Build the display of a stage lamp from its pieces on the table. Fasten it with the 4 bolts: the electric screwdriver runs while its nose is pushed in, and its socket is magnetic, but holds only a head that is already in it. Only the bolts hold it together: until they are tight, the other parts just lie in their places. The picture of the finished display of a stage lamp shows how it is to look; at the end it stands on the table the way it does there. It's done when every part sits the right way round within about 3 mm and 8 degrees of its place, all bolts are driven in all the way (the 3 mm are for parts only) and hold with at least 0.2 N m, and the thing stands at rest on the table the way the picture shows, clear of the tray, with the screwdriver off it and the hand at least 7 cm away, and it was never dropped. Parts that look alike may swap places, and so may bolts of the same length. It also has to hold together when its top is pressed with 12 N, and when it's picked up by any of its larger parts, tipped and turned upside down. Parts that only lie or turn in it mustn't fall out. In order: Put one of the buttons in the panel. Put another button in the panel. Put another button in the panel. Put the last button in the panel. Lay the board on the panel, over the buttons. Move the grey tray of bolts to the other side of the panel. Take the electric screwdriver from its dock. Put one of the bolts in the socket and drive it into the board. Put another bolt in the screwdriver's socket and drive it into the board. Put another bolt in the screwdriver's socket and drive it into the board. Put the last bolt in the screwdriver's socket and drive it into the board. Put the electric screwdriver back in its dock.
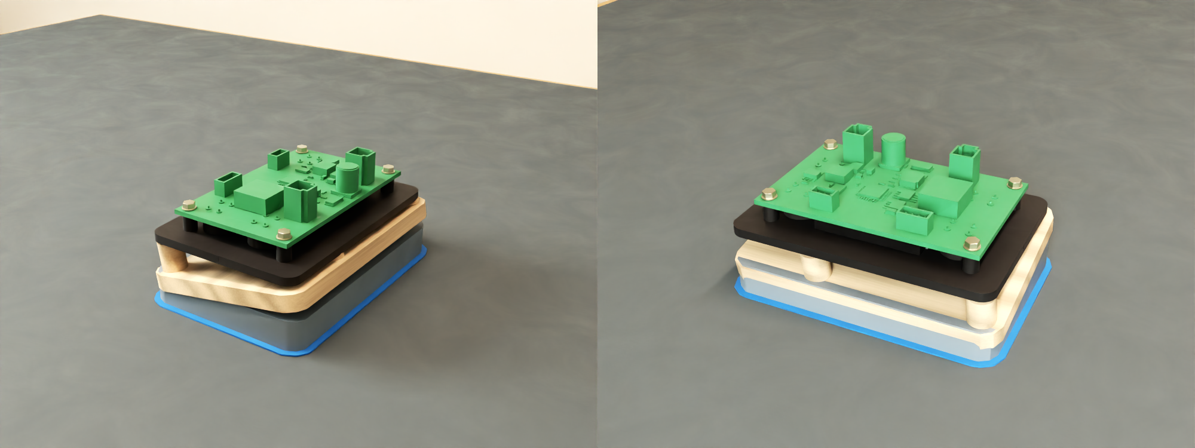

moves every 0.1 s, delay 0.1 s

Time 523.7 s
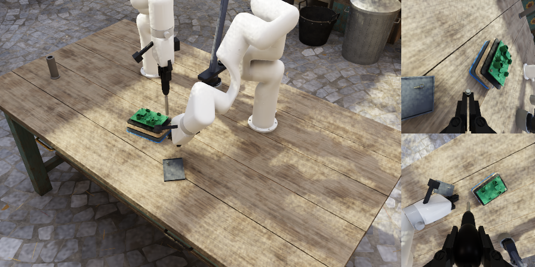C540 R467691558500600499457501590034e441640661 L472751544455574549497443582003e555635570

L499495512494518528500
R500499500 L498495513493518528500
L498494512492517528500
L498494513492515528500
L498495511492512527500
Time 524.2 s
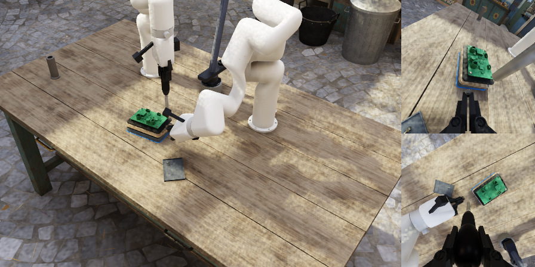C540 R467691558500600499457501590034e441640661 L471747551441554559550467580003e557636567

L499495510493510524500
L499496507495507517500
L499497505496505511500
L500499502498503506500
hold
